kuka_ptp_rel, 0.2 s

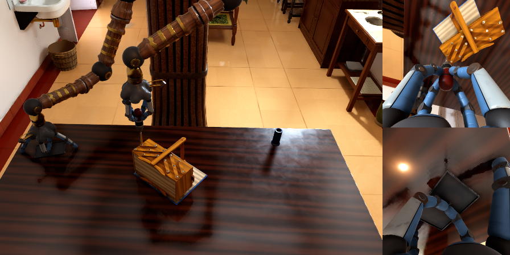R joints 62 22 -26 76 9 -96 136, 522 -669 763, 0 0 -100, -99 -13 0, 0, tips 0 -7 162, 134 0 167, 0 8 162, -135 0 166. L joints -1 109 -122 85 -62 61 133, 647 -156 1105, -4 -3 -100, 49 87 -5, 28, tips 0 23 177, 22 0 177, 1 -24 178, -24 0 178. Torso joints 467. Base. Camera 1720 48 1982, -75 2 -66, 1 100 2

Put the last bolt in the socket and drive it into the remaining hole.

R: PTP_REL {A1 -0.03, A2 -0.02, A3 0.13, A4 1.88, A5 0.00, A6 -1.90, A7 -0.34}
R: SET_thumb({thumb_x 0.0, thumb_y 12.3, thumb_z -10.8})
R: SET_index({index_x -2.4, index_y -0.2, index_z 1.2})
R: SET_middle({middle_x 0.0, middle_y -16.1, middle_z -16.0})
R: SET_ring({ring_x 2.0, ring_y -0.3, ring_z 1.3})
L: PTP_REL {A1 0.59, A2 0.90, A3 0.45, A4 0.90, A5 0.41, A6 -0.88, A7 2.04}
L: GRIP(12.6)
L: SET_index({index_x 1.0, index_y 0.9, index_z 1.0})
